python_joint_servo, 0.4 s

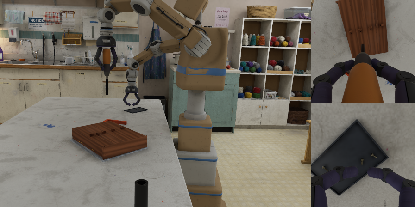R joints 84 35 -123 64 -52 14 118, 445 -374 34, -1 6 -100, 99 11 0, 14, tips 0 -16 130, 0 15 130. L joints 130 19 -121 76 -84 39 -2, 447 256 372, 0 -1 -100, 78 62 -1, 24, tips 0 20 146, 0 -20 146. Torso joints 540. Base. Camera 85 1533 506, 9 -97 -23, -99 -10 3
right.servo_j([1.473, 0.608, -2.152, 1.109, -0.910, 0.241, 2.062])
right.gripper.move(0.014)
right.move_thumb(0.000, -0.016, 0.130)
right.move_index(0.000, 0.015, 0.130)
left.servo_j([2.265, 0.338, -2.109, 1.332, -1.470, 0.680, -0.040])
left.gripper.move(0.024)
left.move_thumb(0.000, 0.020, 0.146)
left.move_index(0.000, -0.020, 0.146)
torso.move(0.540)
base.move(0.000, 0.000, 0.000)

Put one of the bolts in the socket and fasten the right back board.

right.servo_j([1.434, 0.583, -2.158, 1.053, -0.884, 0.255, 2.039])
right.move_index(0.000, 0.015, 0.131)
left.servo_j([2.267, 0.336, -2.111, 1.328, -1.473, 0.684, -0.044])
left.gripper.move(0.009)
left.move_thumb(0.000, -0.008, 0.133)
left.move_index(0.000, 0.020, 0.121)
